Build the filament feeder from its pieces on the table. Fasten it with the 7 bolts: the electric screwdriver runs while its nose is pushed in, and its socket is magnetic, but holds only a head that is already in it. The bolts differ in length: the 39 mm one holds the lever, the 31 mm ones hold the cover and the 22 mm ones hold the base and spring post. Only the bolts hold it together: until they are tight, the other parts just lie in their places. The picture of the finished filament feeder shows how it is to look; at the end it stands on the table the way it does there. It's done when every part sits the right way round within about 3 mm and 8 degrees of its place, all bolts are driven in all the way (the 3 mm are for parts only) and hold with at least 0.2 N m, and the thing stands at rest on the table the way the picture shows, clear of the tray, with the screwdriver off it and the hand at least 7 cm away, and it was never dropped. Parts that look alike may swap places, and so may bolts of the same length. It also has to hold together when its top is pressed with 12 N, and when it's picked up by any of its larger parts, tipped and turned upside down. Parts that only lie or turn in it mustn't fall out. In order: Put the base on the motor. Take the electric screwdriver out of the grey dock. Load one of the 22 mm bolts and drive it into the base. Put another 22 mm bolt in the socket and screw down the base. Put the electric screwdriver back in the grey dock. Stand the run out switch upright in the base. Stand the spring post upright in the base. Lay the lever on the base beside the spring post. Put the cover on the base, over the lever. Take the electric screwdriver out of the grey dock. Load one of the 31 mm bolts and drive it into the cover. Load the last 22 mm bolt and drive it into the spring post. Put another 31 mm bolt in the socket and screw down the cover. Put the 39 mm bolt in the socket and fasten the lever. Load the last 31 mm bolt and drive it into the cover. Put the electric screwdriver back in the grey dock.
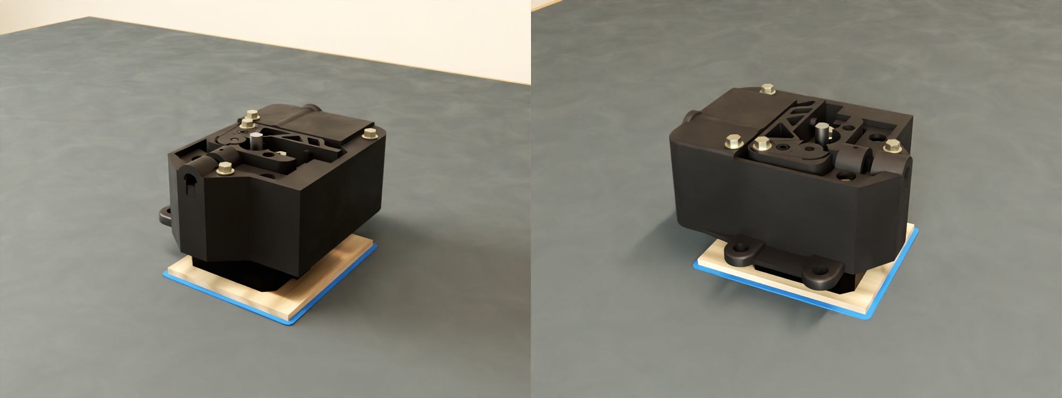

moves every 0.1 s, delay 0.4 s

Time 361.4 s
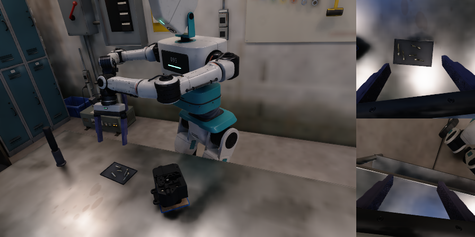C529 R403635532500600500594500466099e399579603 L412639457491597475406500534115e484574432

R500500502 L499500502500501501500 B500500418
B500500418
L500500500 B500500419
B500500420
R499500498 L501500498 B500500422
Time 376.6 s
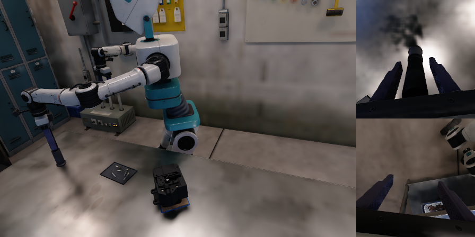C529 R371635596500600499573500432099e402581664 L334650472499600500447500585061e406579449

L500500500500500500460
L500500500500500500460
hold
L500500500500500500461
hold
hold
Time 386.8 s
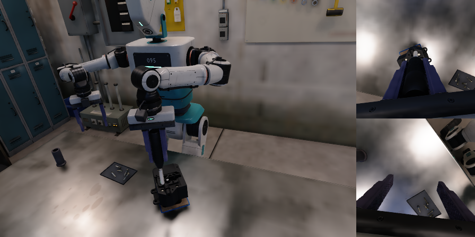C529 R385635484501600500596500529099e342582545 L474616389500600499400500498033e528564439

R528517467498483499500
R528525467498485499500
R526530469498486498500
R525534472498486498500
R522537475498486499500
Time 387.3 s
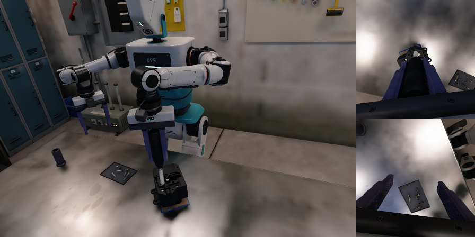C529 R394635474503600497586499551099e346582536 L474616389500600499400500498033e528564439

R517537480497486499500
R512533486497488499500
R507523493498492499500
R504514497499495500500
R501506498499498500500
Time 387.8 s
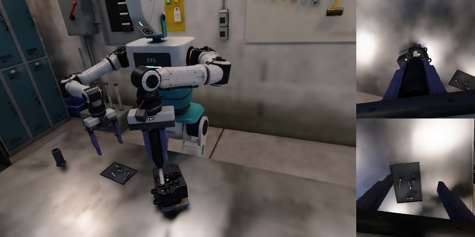C529 R409653458506600496568499573099e356590520 L474616389500600499400500498033e528564439

R500501500
hold
R500500501500500500460
R500500500500500500460
R500500500500500500460
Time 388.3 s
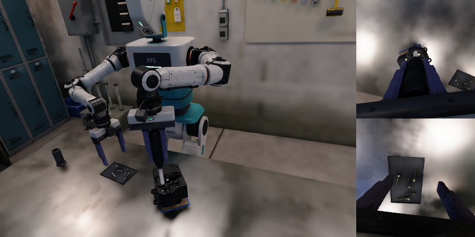C529 R412662455507600495559500580099e360595518 L474616389500600499400500498033e528564439

hold
R500500500500500500460
R500500500500500500460
R500500500500500500460
R500499500500500500460
R500499500500500500468
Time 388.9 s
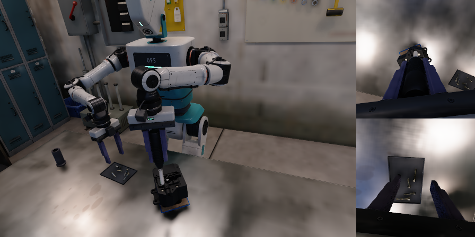C529 R412662455507600495559500580058e360595518 L474616389500600499400500498033e528564439

hold
hold
hold
hold
hold
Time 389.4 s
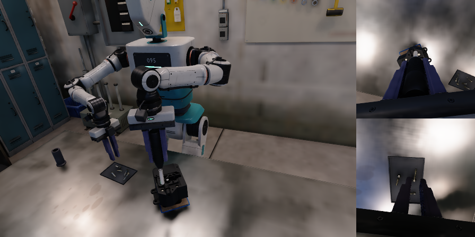C529 R412662455507600495559500580018e360595518 L474616389500600499400500498033e528564439

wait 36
R500501501
R500504500
R500509500
R500516499500498500500
R499523498
R498523498500498500500
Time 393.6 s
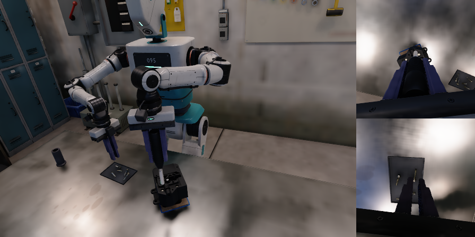C529 R412662455507600495559500580012e360595518 L474616389500600499400500498033e528564439

R499519500
R500513500499500500500
R501509500
hold
R500501500
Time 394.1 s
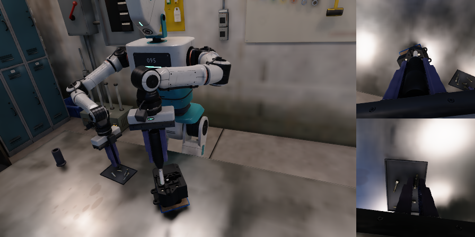C529 R411671455508600496557499582012e361599519 L474616389500600499400500498033e528564439

R500500500500500500497
R500500501500500500509
hold
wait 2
R500499500500500500497
R500499500500500500497
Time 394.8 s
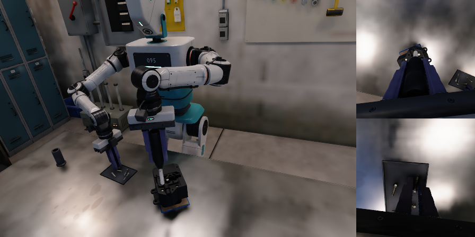C529 R411676455508600495557500582012e362601519 L474616389500600499400500498033e528564439

hold
R500500500
hold
R500500500500500500497
R500500500500500500497
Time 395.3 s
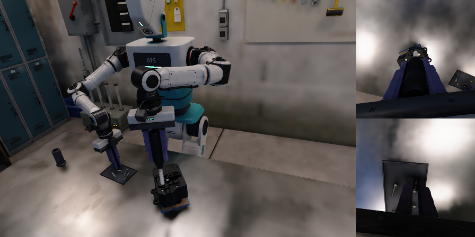C529 R411675455508600495557500582011e362601519 L474616389500600499400500498033e528564439

hold
hold
hold
hold
R500500500500500500509
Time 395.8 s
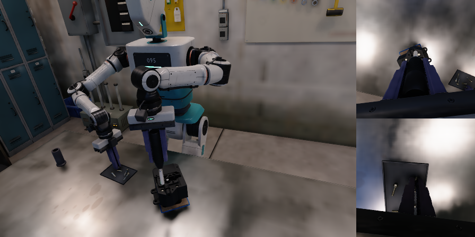C529 R411675455508600495557500582004e362601519 L474616389500600499400500498033e528564439

hold
hold
hold
R500500500500500500509
hold
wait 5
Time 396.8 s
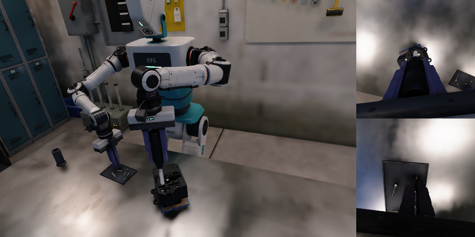C529 R411675455508600495557500582005e362601519 L474616389500600499400500498033e528564439

R500499501 L500498501
R500494501 L499494503
R500487500499500499500 L497489507
R503480498496499494500 L494482514
R506476496493499488500 L491477522
R510474493489498481500 L486478532e504487502
R516475490486497477500 L482484539e504484503
R522477486485497475500 L480489543e502483503
R527479483485497474500 L480495544
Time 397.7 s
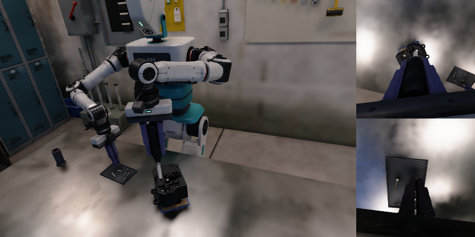C529 R412670454512599492557500582005e360599521 L472611392500600499400500498033e529562439

R530480480484497475500 L481502543
R532482478484497475500 L481509541
R534484478484497475500 L483515535e494503500
R535487478484497475500 L487518527
R536490478484498475500 L493514517
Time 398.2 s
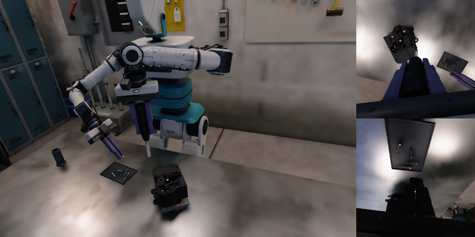C529 R424655447556577471551496586005e353603535 L461604415500600498400500498033e530555441

R536492478485498475500 L496509509
R532494482486498478500
R525496486488498481500 L500501501
R516497491491499487500
R510497495494500493500
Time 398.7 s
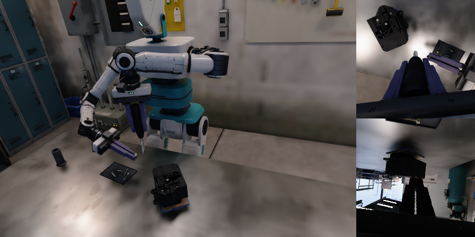C529 R443648436586531459544497590005e364621537 L453612430499600499400499498033e527557440

R505498498498500497500
hold
hold
hold
hold
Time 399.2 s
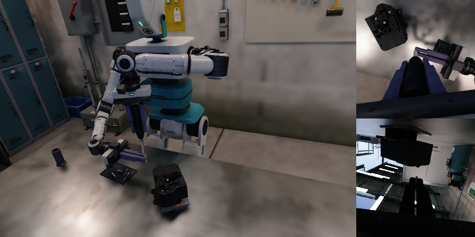C529 R453646430591500459541500591005e384634532 L453613431499600499400499498033e527558440

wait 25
L501501500
L502505501
L502507501
L501507501
L501506501
L500506500
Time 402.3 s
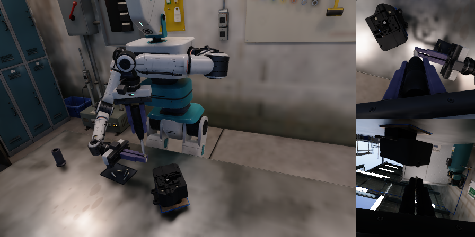C529 R454646430591500459541499591005e384634532 L453614431499600499400499498033e527558440

R500497500499500499500 L500507500
L500507500
L501505500
hold
hold
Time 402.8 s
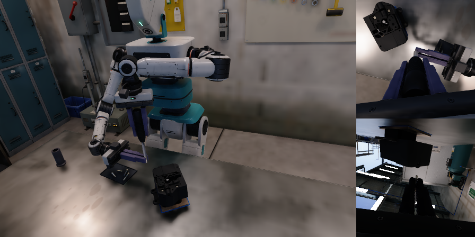C529 R453646430591501459541500591005e384634532 L454617431499600499400499498033e528560440

L500502500
hold
hold
L500500500
L500498500
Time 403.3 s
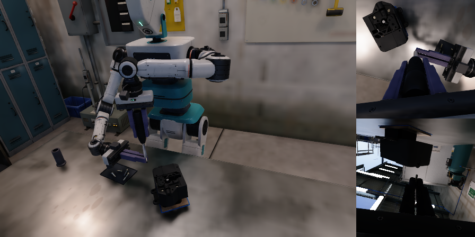C529 R453646430591500459541500591004e384634532 L454618431499600499400499498033e528561440

L500497500
hold
hold
hold
hold
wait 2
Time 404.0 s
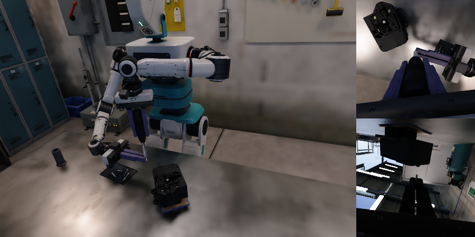C529 R453646430591500459541500591004e384634532 L454617431499600499400499498033e528560440

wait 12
R500500500500500500515
R500500500500500500514
hold
hold
hold
hold
hold
hold
hold
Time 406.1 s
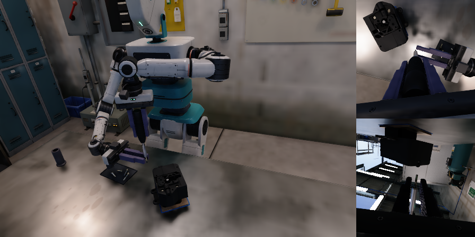C529 R453646430591500459541500591018e384634532 L454618431499600499400499498033e528560440

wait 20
R499500501 L500498500
R496500502 L502497497
R491501505500500501500 L504495492
R483500508501500503500 L510492484
R477499511503499505500 L516490476
R476498512506499512500 L520490469
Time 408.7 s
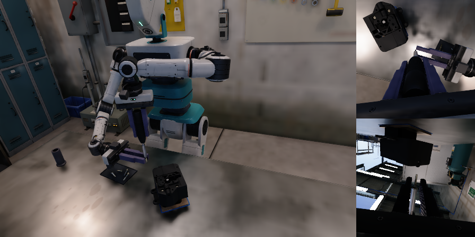C529 R453646430591500459541500591018e384634532 L454618431499600499400499498033e528560440

R476498512508499520500 L523492465
R475498512510498524500 L524494462
R475499514511498525500 L524496461500500500500
R474502514511499524500 L524501462
R474505513511499524500 L524505464500500499500
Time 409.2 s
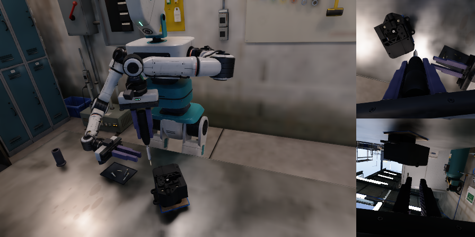C529 R444646435591512460541500591018e374630536 L461614420499600500400499498033e533560440

R475507512512498525500 L520511469
R476509512512498525500 L515516477
R477511512511499525500 L510514486
R480513511511499525500 L505508493
R483515508511499524500 L502503497
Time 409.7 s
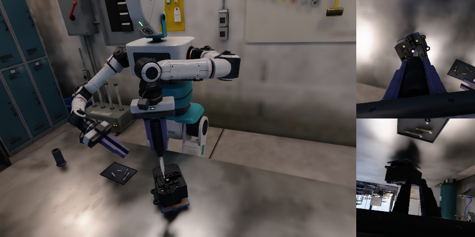C529 R430646441575558468538502592018e356610535 L475614400500600501400500498033e537561440

R486517506511499524500
R490517505510499522500 L500499500
R493516503508499519500
R496511502506499513500
R498506501503499507497
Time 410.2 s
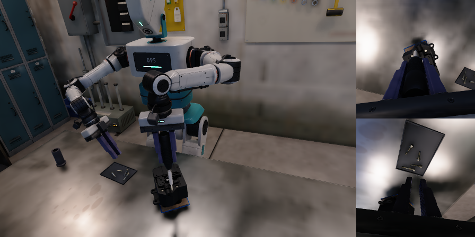C529 R418653446539591484536501593018e356596524 L481620393500600500400500498033e537564440

R499503500501500504496
R500501500500500501509
hold
hold
hold
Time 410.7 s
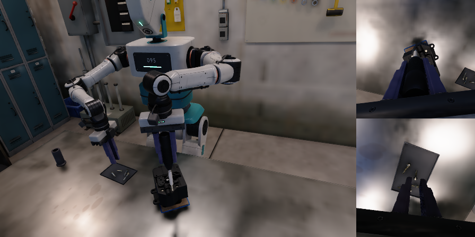C529 R414661448509600497534500594018e364592512 L481620392500600500400500498033e537564440

hold
R500500500500500500497
hold
hold
hold
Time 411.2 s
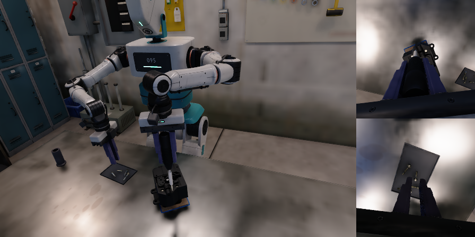C529 R414661448508600497534500594017e365592512 L481620392500600500400500498033e537564440

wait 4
R500500501500500500504
hold
R500500500
hold
R500500500500500500497
hold
hold
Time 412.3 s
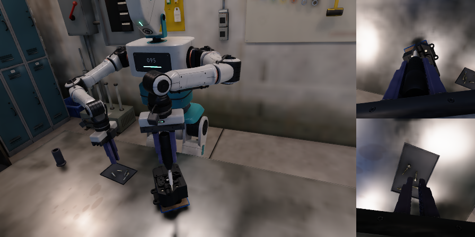C529 R414661448508600497534500594014e365592512 L481620392500600500400500498033e537564440

R500499500500500500496
hold
hold
hold
hold
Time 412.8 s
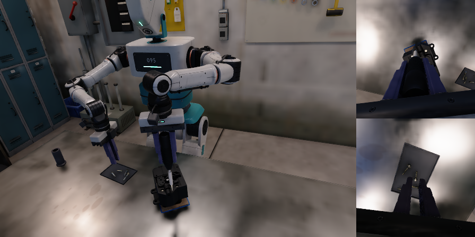C529 R414661448508600497534500594015e365592512 L481620392500600500400500498033e537564440

L500499501
R500500500500500500504 L500498502
L500499503
L500500502
R500500501500500500497 L500502501
L500503500
L500503500
R500500500500500500496 L500503499
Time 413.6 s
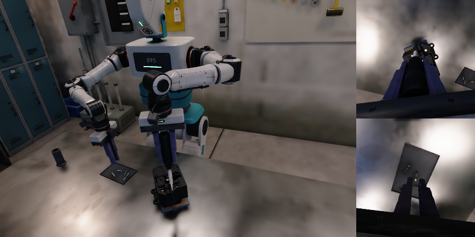C529 R414661448508600497534500594018e365592512 L481620393500600500400500498033e538564440

L500504499
L500505500
L500505501
L500504501
L500504500
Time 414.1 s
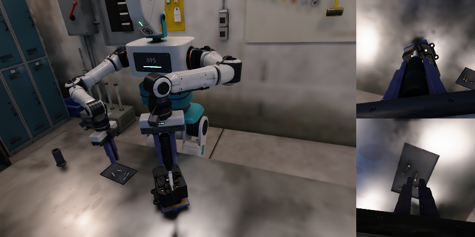C529 R414661448508600497534500594014e365592512 L481622393500600500400500498033e538564440

R500500500500500500504 L500504500
L500503500
L500502500
hold
R500500500500500500497 L500501500
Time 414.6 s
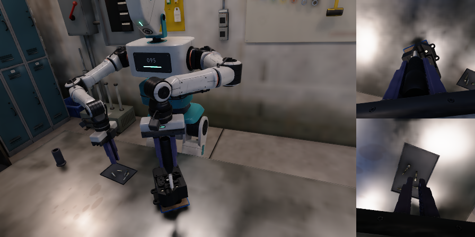C529 R414661448508600497534500594014e365592512 L481625393500600500400500498033e538566440

hold
L500499500
hold
hold
hold
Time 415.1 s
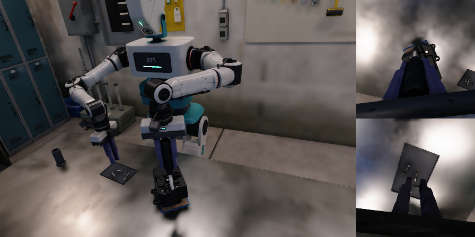C529 R414661448508600497534500594018e365592512 L481626393500600500400500498033e538566440

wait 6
L500502500
L500504500
L500506500
L500506500
L500506500
L500507500
L500507500
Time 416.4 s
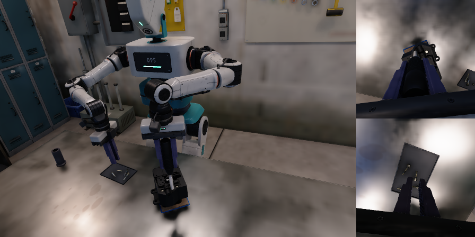C529 R414661448508600497534500594015e365592512 L481627393500600500400500498033e539567440

L500507500
L500507500
L500508500
hold
L500508500
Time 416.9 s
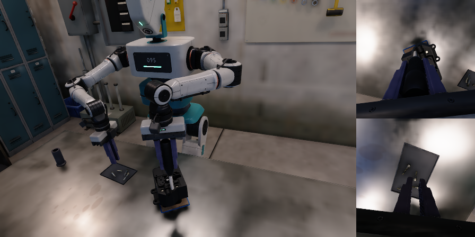C529 R414661448508600497534500594015e365592512 L481627393500600500400500498033e538567440

hold
L500509500
hold
hold
hold
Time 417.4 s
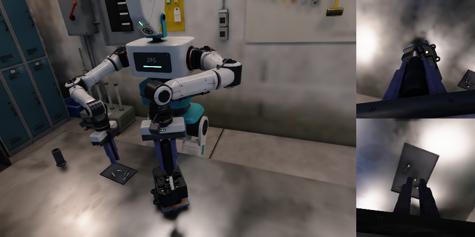C529 R414661448508600497534500594015e365592512 L481628393501600500400501498033e538567440

hold
hold
L500509500
hold
hold
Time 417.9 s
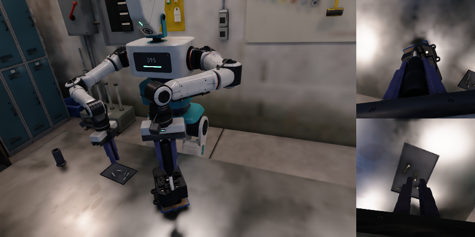C529 R414661448508600497534500594015e365592512 L481628393501600500400501498033e538567440

hold
hold
hold
L500509500
hold
